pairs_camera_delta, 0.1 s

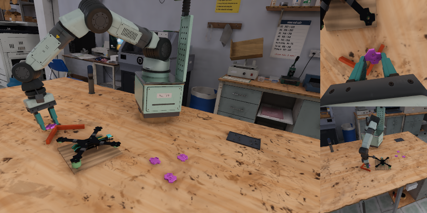R -460 73 775, 14 92 37, -65 37 -67, 40. Camera 1220, 7 -93 -37

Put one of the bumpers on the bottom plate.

position x=+35 y=+1 z=-32 rotation rx=-0.1 ry=+5.0 rz=-3.0 grip=-10
